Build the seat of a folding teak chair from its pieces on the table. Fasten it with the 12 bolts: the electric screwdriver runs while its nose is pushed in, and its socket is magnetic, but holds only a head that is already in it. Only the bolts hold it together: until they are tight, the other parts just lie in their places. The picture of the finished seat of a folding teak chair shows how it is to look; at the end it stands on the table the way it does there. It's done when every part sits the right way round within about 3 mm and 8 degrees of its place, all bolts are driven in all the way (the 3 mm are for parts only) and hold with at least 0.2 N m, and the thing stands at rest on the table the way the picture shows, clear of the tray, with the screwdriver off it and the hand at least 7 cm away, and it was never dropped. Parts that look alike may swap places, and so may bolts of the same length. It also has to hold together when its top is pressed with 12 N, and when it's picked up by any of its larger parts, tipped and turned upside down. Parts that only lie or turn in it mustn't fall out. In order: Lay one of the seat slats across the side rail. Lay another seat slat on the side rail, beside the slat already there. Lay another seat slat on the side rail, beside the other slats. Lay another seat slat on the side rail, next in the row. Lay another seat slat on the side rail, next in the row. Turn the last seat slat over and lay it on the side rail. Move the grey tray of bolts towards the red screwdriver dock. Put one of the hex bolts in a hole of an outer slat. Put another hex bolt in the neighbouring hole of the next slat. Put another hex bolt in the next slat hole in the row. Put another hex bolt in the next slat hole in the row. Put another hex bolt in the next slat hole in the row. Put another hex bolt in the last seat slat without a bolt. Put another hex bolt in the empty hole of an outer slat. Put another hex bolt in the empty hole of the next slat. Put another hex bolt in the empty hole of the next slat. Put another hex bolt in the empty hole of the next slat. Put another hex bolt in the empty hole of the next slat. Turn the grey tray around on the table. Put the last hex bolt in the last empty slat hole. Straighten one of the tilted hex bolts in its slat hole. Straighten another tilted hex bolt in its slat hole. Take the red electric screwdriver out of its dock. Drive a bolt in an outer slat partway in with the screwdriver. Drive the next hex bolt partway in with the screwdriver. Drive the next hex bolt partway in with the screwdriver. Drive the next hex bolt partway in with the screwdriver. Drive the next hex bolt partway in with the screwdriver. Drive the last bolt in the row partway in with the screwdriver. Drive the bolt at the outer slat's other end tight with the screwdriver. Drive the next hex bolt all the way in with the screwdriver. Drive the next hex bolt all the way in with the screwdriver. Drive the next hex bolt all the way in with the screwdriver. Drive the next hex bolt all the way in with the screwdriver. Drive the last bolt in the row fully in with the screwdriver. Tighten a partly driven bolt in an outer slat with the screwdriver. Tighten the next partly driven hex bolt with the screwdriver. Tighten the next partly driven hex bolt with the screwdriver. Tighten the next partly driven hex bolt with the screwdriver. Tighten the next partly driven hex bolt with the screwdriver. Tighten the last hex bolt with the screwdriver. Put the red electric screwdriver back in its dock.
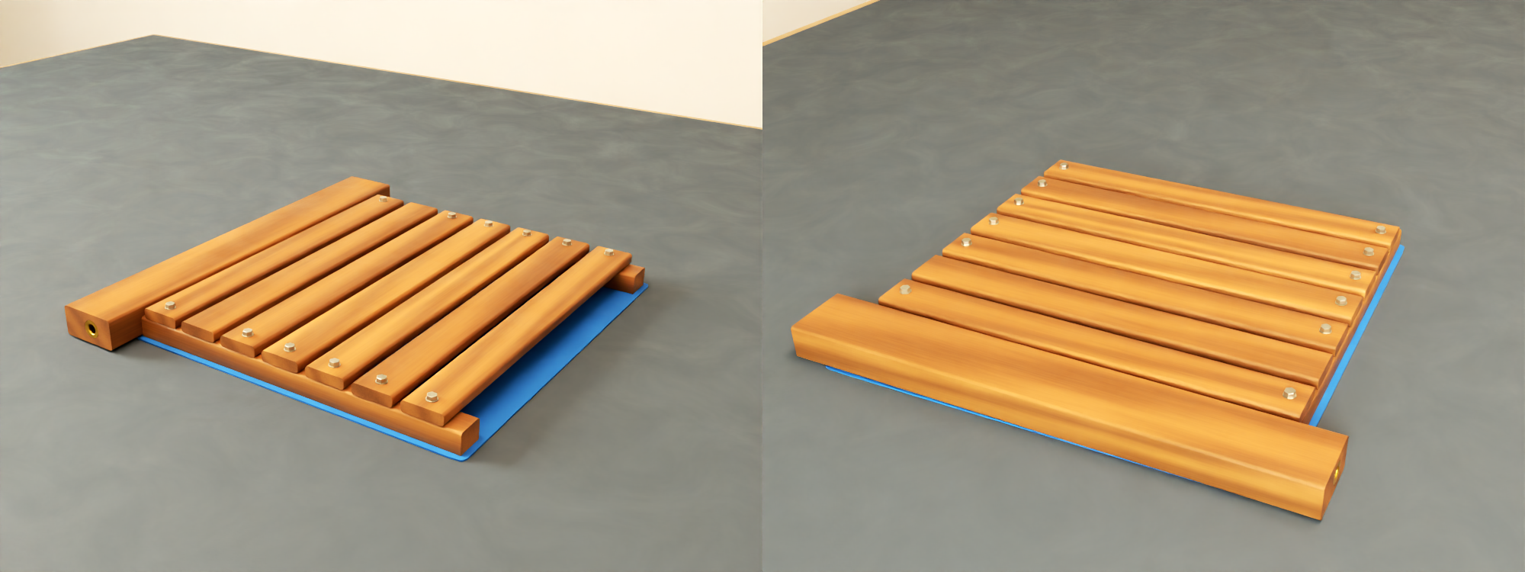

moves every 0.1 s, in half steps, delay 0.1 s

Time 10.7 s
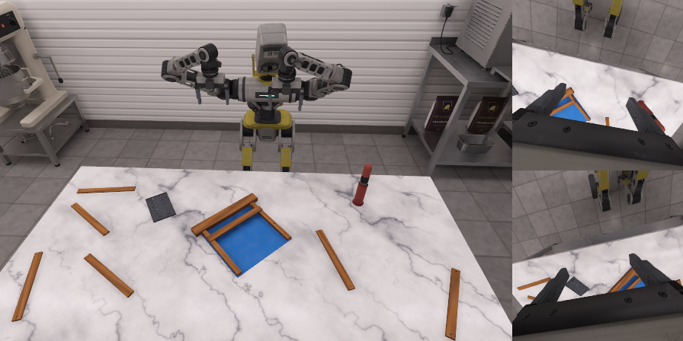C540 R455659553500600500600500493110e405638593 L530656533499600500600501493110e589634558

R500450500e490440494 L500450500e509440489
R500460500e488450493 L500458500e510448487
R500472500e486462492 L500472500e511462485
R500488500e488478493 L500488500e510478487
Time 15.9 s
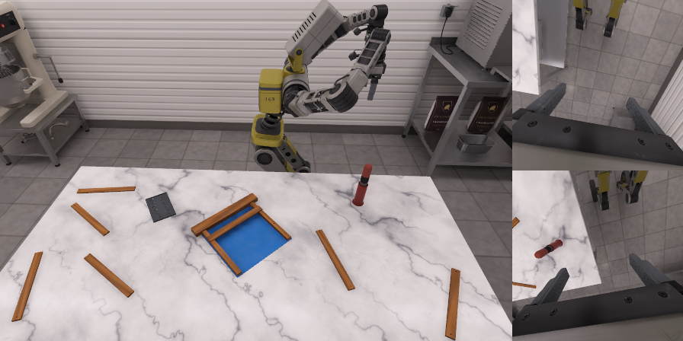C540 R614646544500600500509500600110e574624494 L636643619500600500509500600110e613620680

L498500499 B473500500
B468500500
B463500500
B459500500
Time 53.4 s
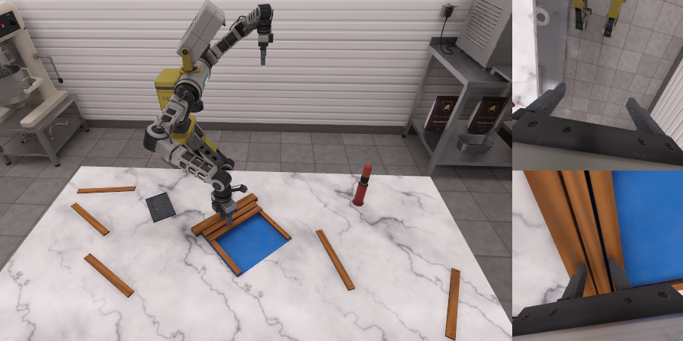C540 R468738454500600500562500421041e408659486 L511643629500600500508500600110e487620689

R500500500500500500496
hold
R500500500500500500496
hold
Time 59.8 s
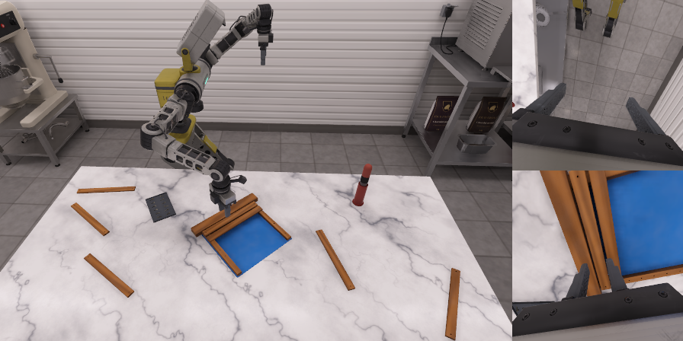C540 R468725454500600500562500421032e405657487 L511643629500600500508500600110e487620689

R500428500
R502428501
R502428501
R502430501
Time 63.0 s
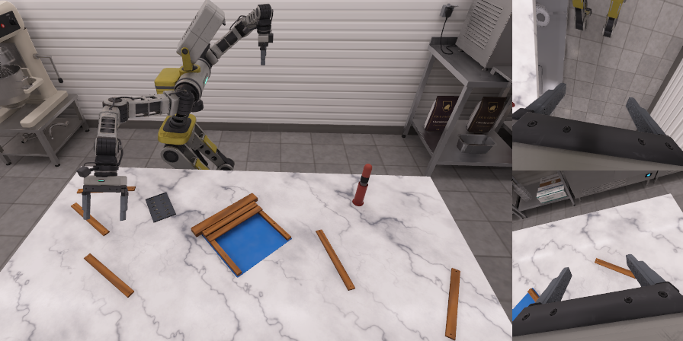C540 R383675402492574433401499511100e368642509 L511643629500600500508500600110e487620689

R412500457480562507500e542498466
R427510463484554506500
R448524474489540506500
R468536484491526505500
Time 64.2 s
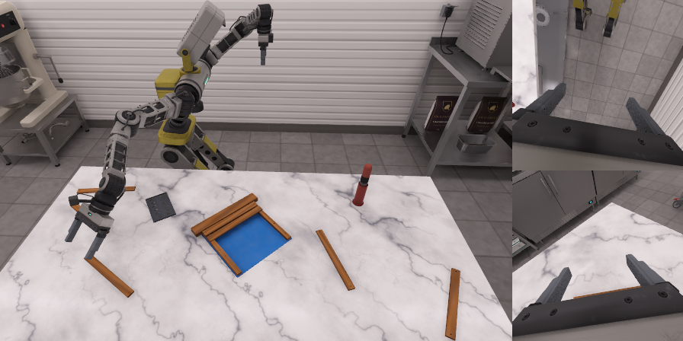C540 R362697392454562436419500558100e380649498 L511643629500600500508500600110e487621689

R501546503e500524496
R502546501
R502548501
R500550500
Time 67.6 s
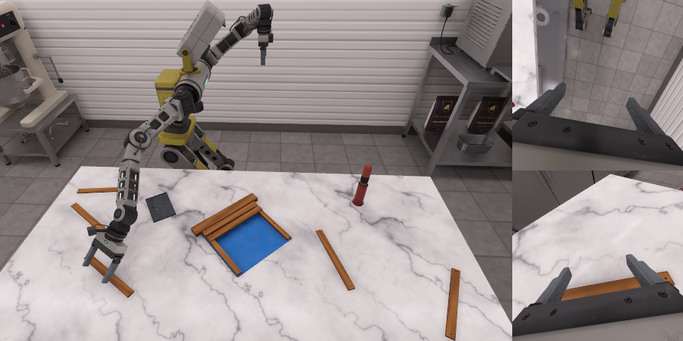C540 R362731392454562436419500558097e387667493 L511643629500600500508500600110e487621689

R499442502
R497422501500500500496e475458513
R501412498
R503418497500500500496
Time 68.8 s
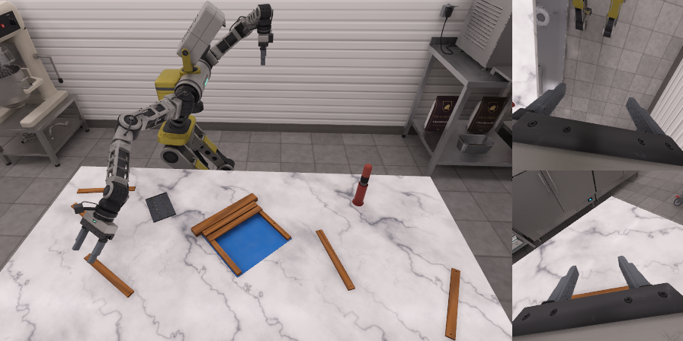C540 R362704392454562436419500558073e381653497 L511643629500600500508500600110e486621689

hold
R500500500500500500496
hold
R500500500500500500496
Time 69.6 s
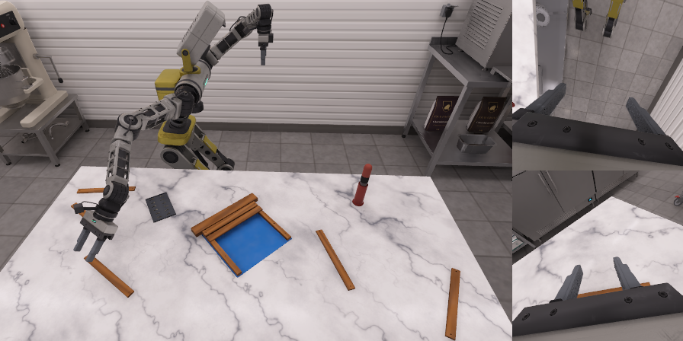C540 R362704392454562436419500558057e381653497 L511643629500600500508500600110e486621689

hold
R500500500500500500497
hold
hold
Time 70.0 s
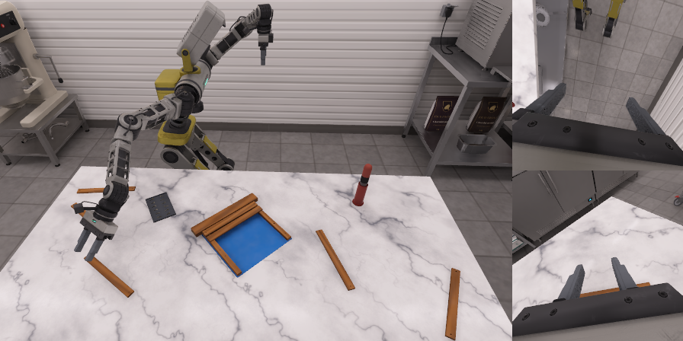C540 R362704392454562436419500558050e381653497 L511643629500600500508500600110e486621689

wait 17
R500506500500500500508
R504522500
R509542499500500500518
R514568497
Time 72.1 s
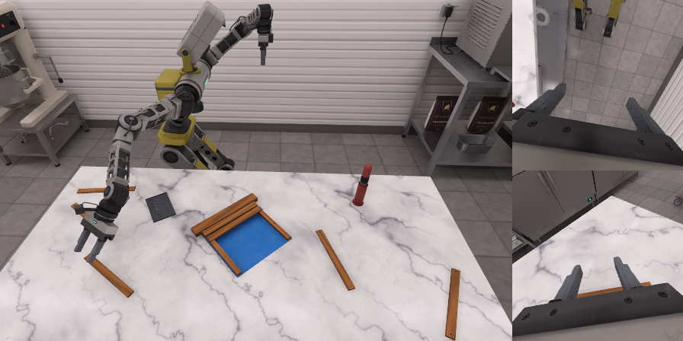C540 R362706392454562436419500558058e381653496 L511643630500600500508500600110e486621689

R519584497499502502517
R522586500
R520576504500500500507
R514556502
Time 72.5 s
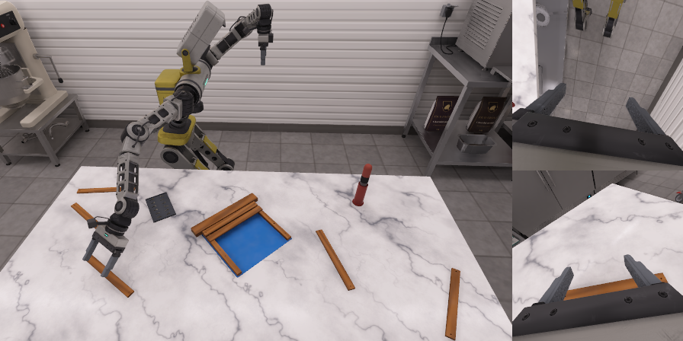C540 R366723391453561436419500559093e387661493 L511643629500600500508500600110e486621689

R511536500
hold
hold
R499500502
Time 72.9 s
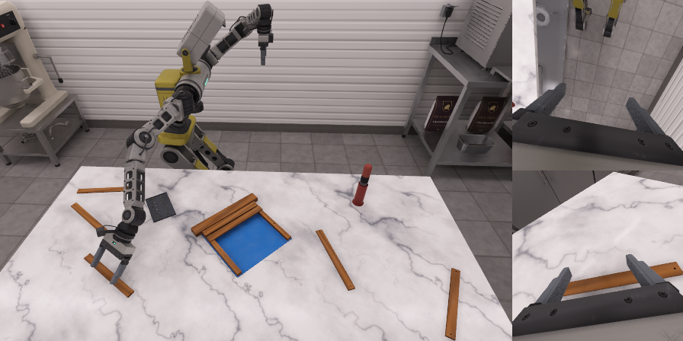C540 R369732392454561436419500559100e391665491 L511643629500600500508500600110e486621689

hold
B498500500
B490500501
R500500500 B480500501
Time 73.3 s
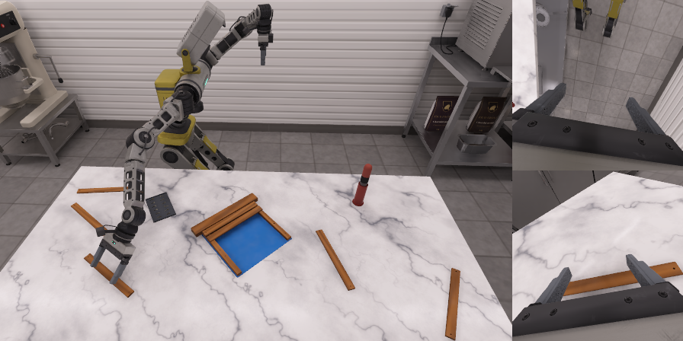C540 R368732392453562436419500559100e390665491 L511643630500600500508500600110e486621689

R500500500 L495498502 B478500501
B487500501
R503500499 L504502500
R502500501
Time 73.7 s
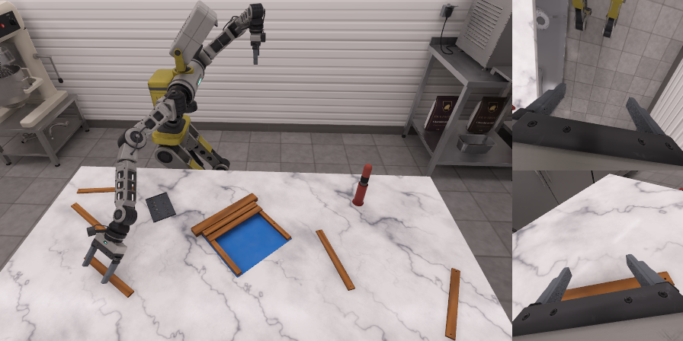C540 R361732392454562436419500559100e383665491 L502642631500600500507500600110e478621690

L501500498
R496500500
hold
hold
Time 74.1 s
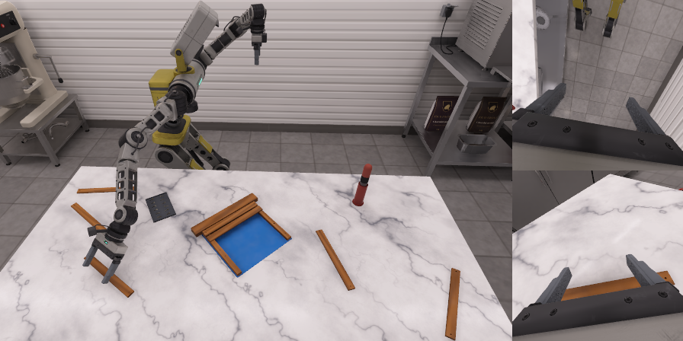C540 R362732392454562436419500559100e383665492 L503643630500600500507500600110e479621689

hold
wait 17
R500494500500500500496
R500478500
R499458502500500500496
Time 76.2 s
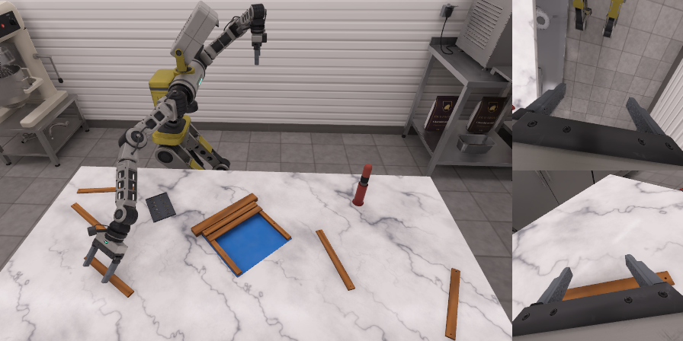C540 R362731392454562436419500559096e383665492 L503643630500600500507500600110e479621690

R499432502
R502414501500500500496
R502410501
R500422500500500500496
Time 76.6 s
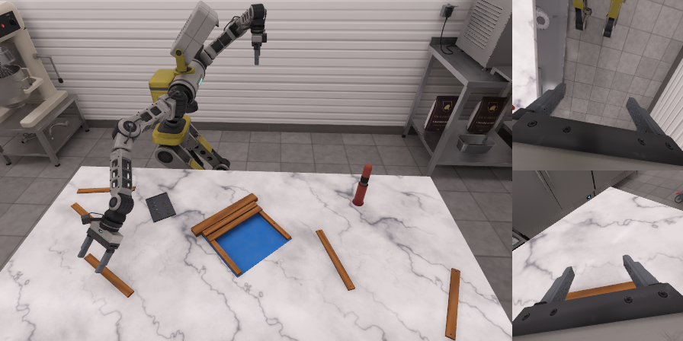C540 R362715393454562436419500559089e379656494 L503643630500600500507500600110e479621689

R498444499
R498466499500500500496
hold
R500498500500500500496
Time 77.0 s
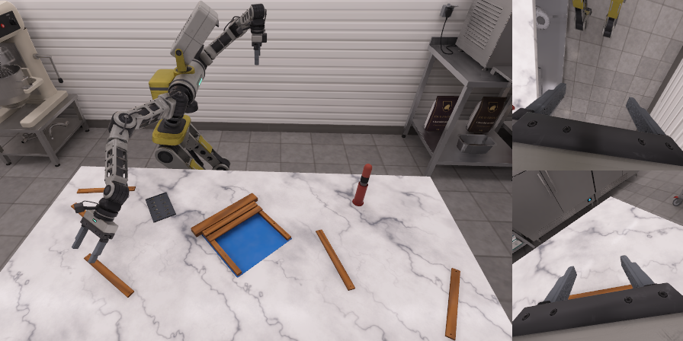C540 R362704393454562437419500559081e376650496 L503643630500600500507500600110e479621689

hold
R500500500500500500496
hold
R500500500500500500496
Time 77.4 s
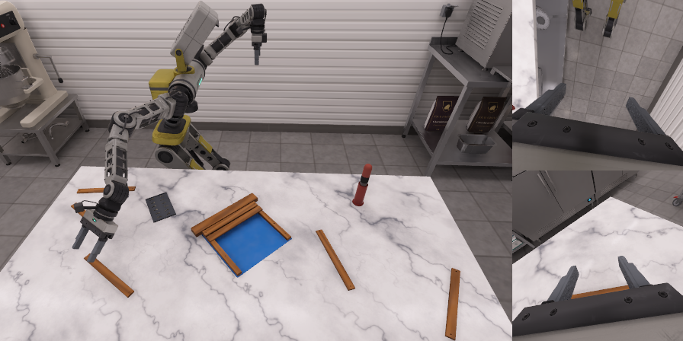C540 R362704393454562437419500559073e376650496 L503643630500600500507500600110e479621689

hold
R500500500500500500496
hold
R500500500500500500496
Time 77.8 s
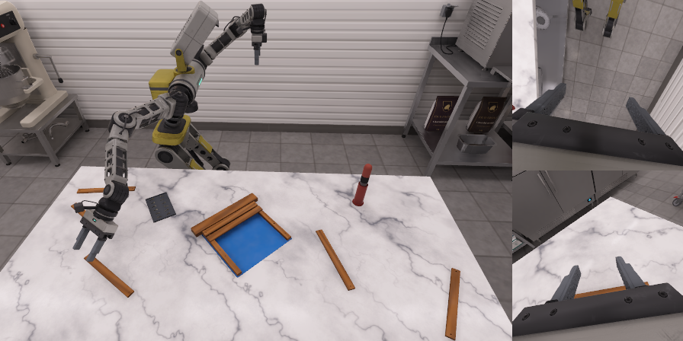C540 R362704393454562437419500559065e376650496 L503643630500600500507500600110e479621690

Re495506502
R500500500500500500496
hold
R500500500500500500496
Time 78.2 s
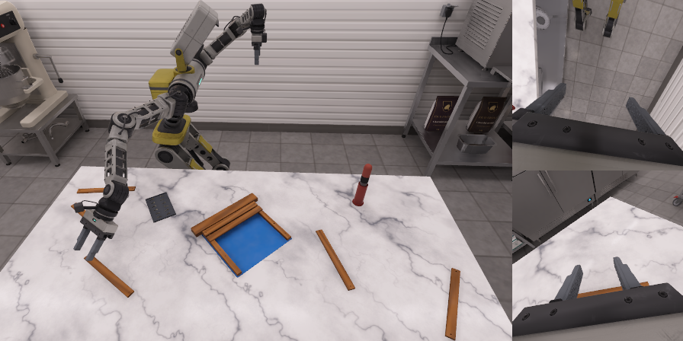C540 R362704393454562437419500559057e376651496 L503643630500600500507500600110e479621690

hold
R500500500500500500497
hold
hold
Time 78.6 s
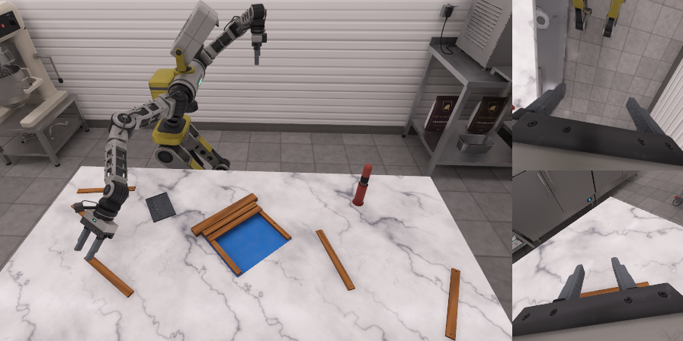C540 R362704393454562437419500559050e376651496 L503643630500600500507500600110e479621690

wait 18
R503502503500496500500
R514508514503488499500
R526514530508480497500
R542516550513466495500
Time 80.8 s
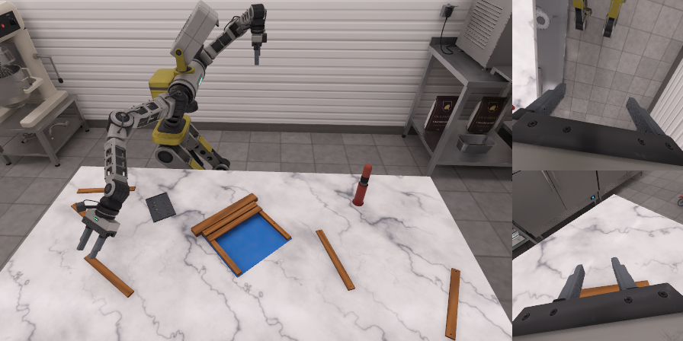C540 R364705395458563435416499554050e374650498 L503643630500600500507500600110e479621690

R555520566518456494500
R561522577519452495500
R565524583519450495500
R564526585521450496500e459488548
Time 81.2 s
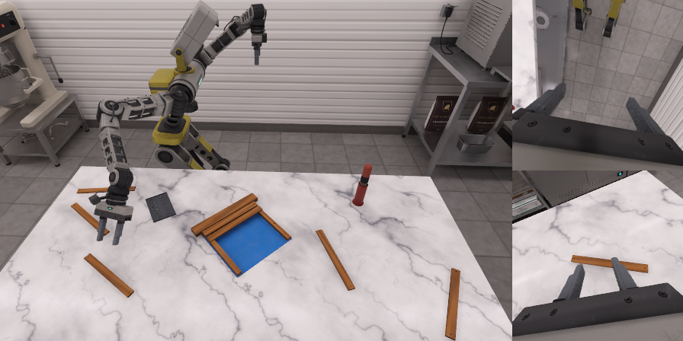C540 R376710410482573434403498523050e363644508 L503643630500600500507500600110e479621690

R562526584523450497500
R563524583522450498500
R564522585521450502500
R565524588522448505500e501468518
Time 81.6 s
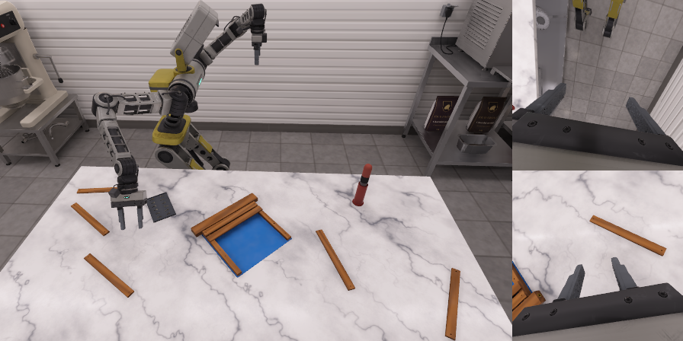C540 R390715429507583444401498485050e355641517 L503643630500600500507500600110e479621690

R563524589521448507500e524442506
R560524590520450508500e530442500
R558522589520450508500e522464498
R558524589518450510500
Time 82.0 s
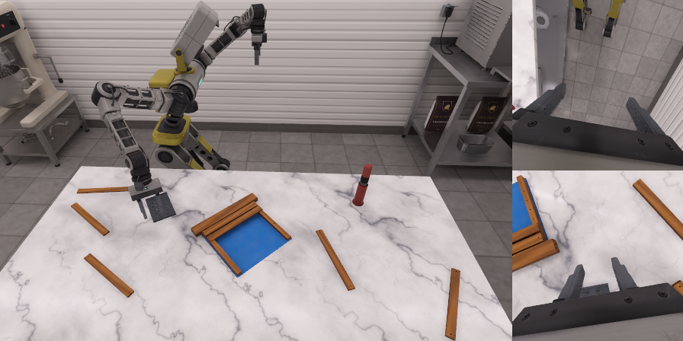C540 R404720448520591463414498449050e359631519 L503643630500600500507500600110e479621689

R556524588516450513500
R555524588515448515500
R553522585515450515500
R553522585513450516500e524500473
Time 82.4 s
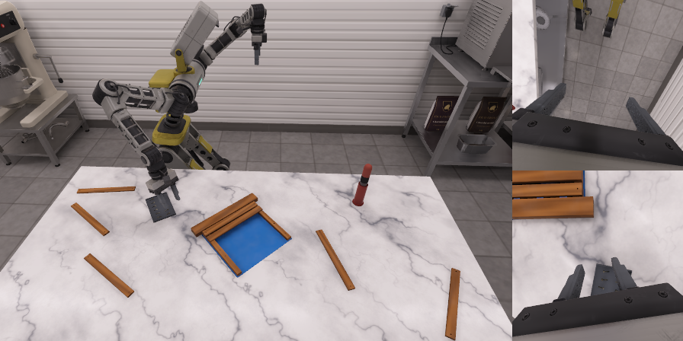C540 R416725468521596482440498420050e362628517 L503643630500600500507500600110e479621689

R552520584510450517500
R552522584508450518500
R552524582507452520500
R549522579506454518500e552514452
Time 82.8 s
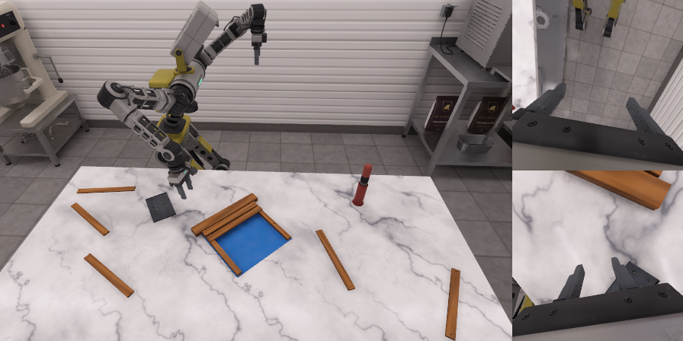C540 R428730486511599495475498403050e369627510 L503643630500600500507500600110e479621689

R541520569505458515500
R529514549504470512500
R519508532503482508500
R509502515501492503500
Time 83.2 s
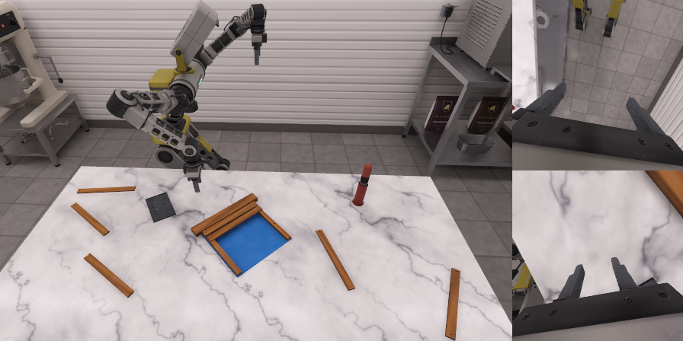C540 R436733499501600500502500400050e380631501 L503643630500600500507500600110e479621690

hold
R500500500
hold
B499500500
B493500500
B484500500
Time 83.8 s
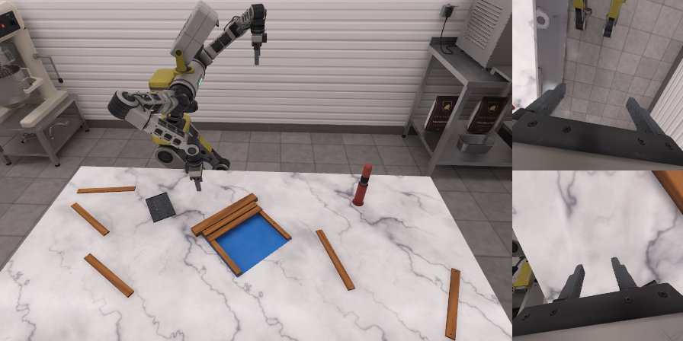C540 R436734501500600500504500400050e381631500 L503643630500600500507500600110e479621690

B474500500
B464500500
B455500500
B448500500
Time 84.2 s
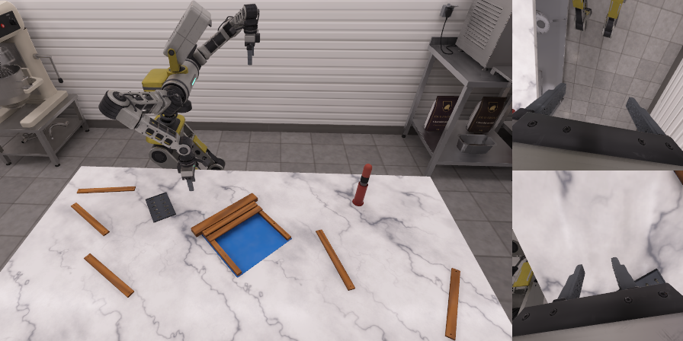C540 R426734501500600500504500400050e371631501 L493643631500600500507500600110e468621690

B443500500
B439500500
B435500500
B433500500
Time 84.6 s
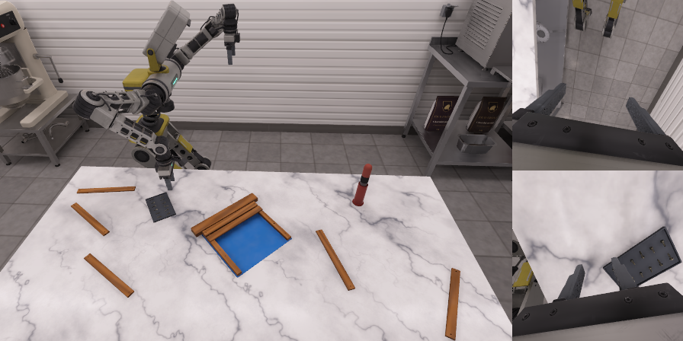C540 R401734503500600500504500400050e346631502 L468643633500600500507500600110e443621692

B434500500
B436500500
B438500500
B442500500
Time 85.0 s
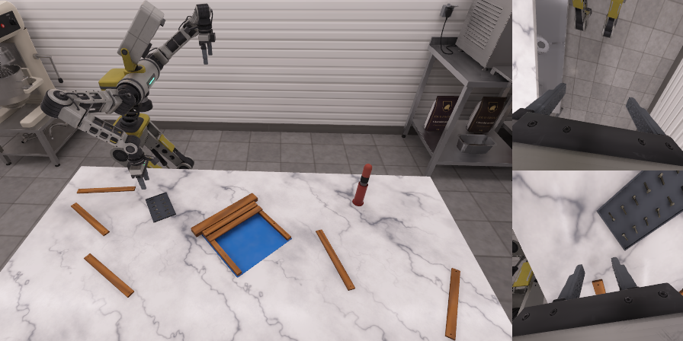C540 R371733505500600500504500400050e316631504 L438643635500600500507500600110e414621694

B449500501
B457500501
B465500500
B473500499
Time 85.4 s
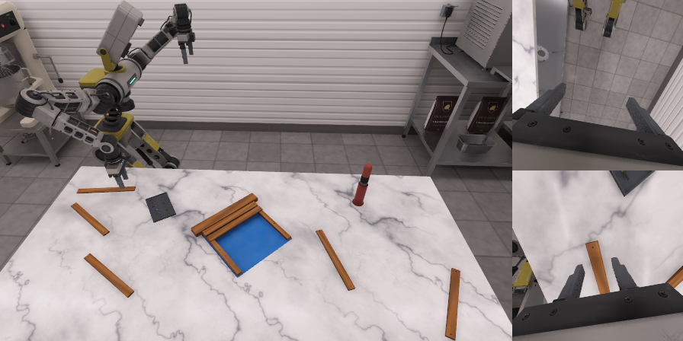C540 R348733507500600500504500400050e293631506 L415643637500600500507500600110e391621696

B483500500
B493500500
hold
hold
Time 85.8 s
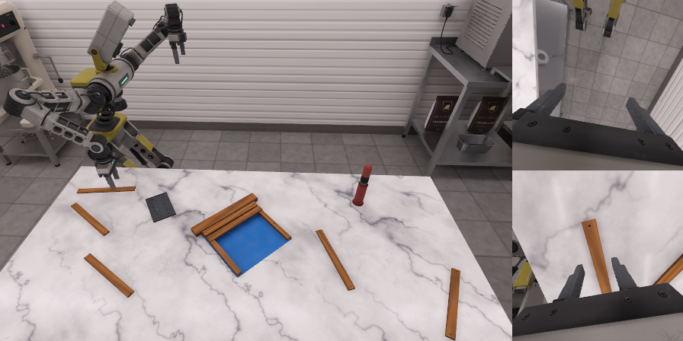C540 R340733507501600500504500400050e285631507 L407643637500600500507500600110e382621696

hold
hold
hold
hold
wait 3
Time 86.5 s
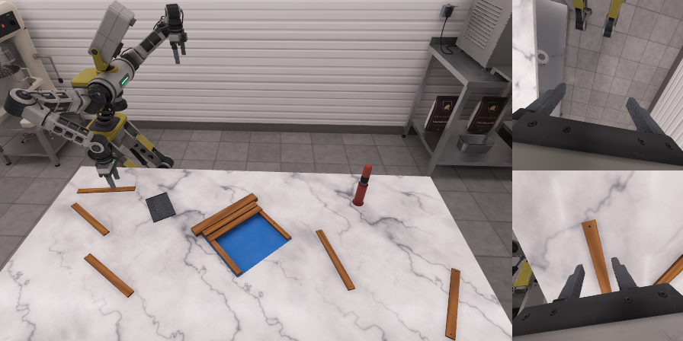C540 R340733507500600500504500400050e285631507 L407643637500600500507500600110e383621696

hold
Re489512500
Re477528499
Re470538498
Re470542498
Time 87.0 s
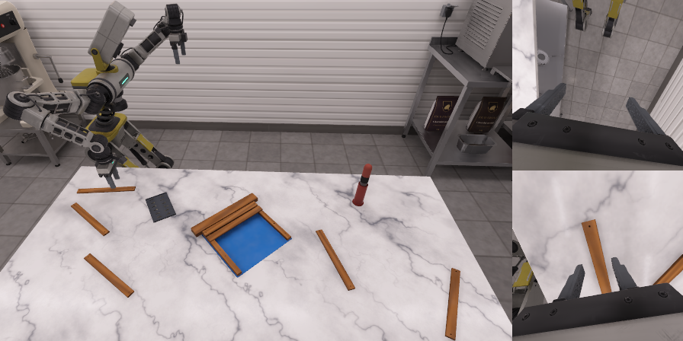C540 R340733507500600500504500400050e283634506 L407643637500600500507500600110e383621696

Re472542499
Re476544501
Re478544502
Re478544502
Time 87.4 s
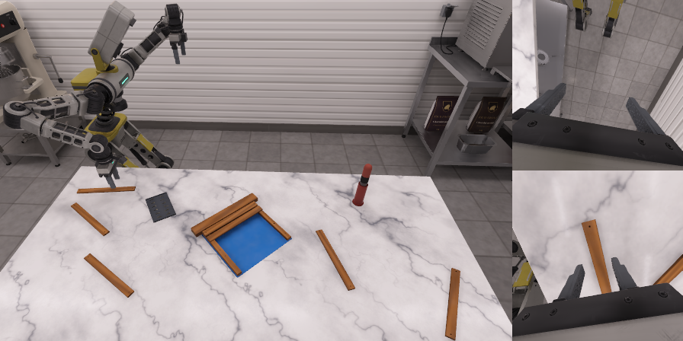C540 R340734507500600500504500400050e277644506 L407643637500600500507500600110e383621696

Re479546504
Re481546505
Re482548506
Re484548506
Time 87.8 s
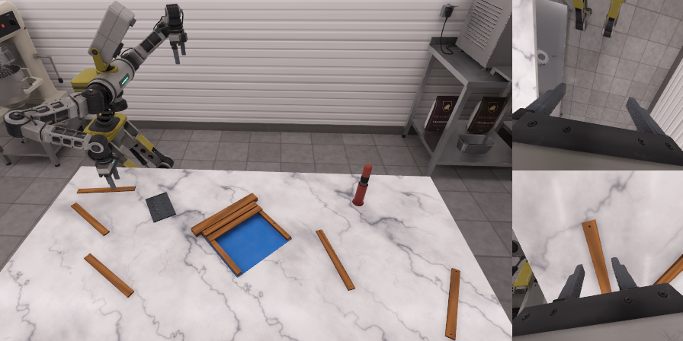C540 R340733507500600500505500400050e272654507 L407643637500600500507500600110e383621696

Re486550507
Re490548509
hold
hold
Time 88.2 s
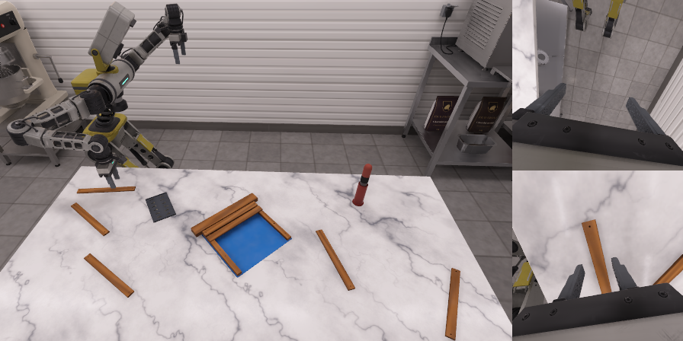C540 R340733507501600500505500400050e269665509 L407643637500600500507500600110e382621696

hold
hold
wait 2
R500500500500500500496
R498510499
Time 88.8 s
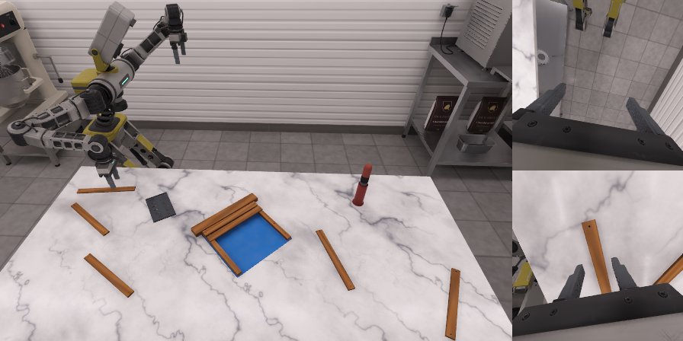C540 R340733507500600500504500400047e269665509 L407643637500600500507500600110e382621696

R497528501500500500496e503506499
R496536500
R496534498500500500496
R498528499
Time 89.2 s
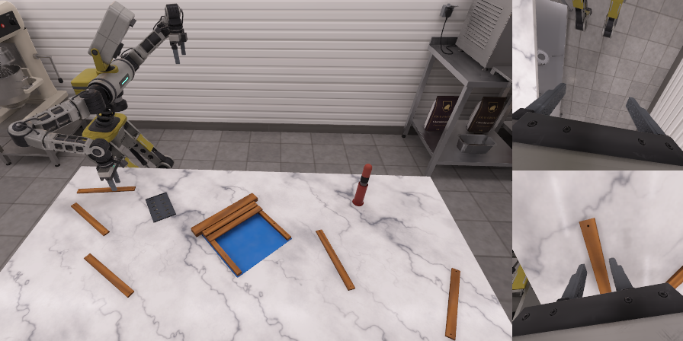C540 R339739507500600500504500400037e269666509 L407643637500600500507500600110e382621696

R499522502
R499514502
hold
hold
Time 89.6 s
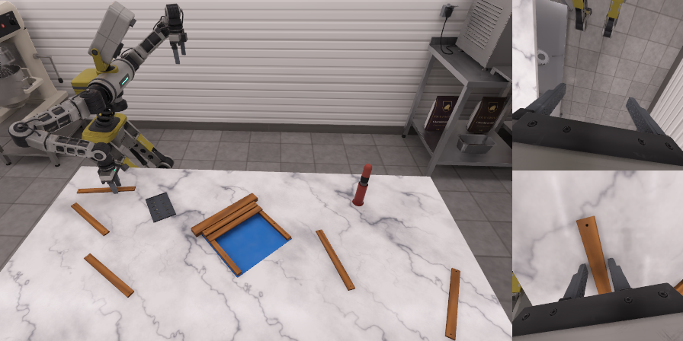C540 R339744507500600500504500400038e271666508 L407643637500600500507500600110e382621696

R500500500500500500496
hold
hold
R500498500500500500496
hold
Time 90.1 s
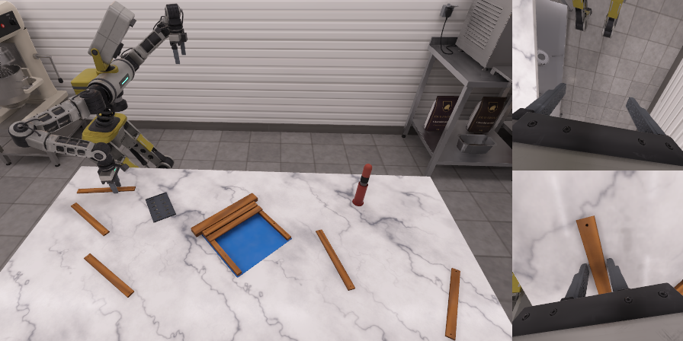C540 R339744507500600500504500400034e271666508 L407643637500600500507500600110e382621696

R500500500500500500496
hold
R500500500500500500496
hold
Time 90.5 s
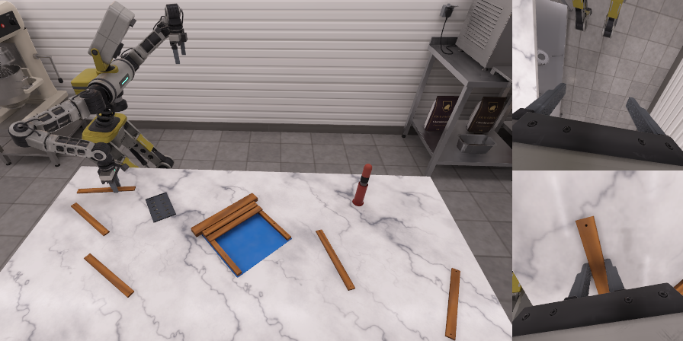C540 R339743507500600500504500400026e271666508 L407643637500600500507500600110e382621696

R500500500500500500496
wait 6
R501490498
R501472498e490504509
R508458492500498500500 Le502500501
R523454481502492501500e514500488
